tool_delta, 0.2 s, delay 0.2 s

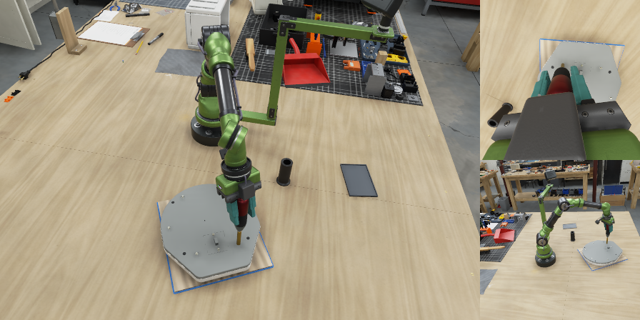R 39 709 526, 14 97 -22, -85 1 -53, 37. Camera 896, 3 70 71, 100 -5 0

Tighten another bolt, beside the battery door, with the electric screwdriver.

R499500505500500500490
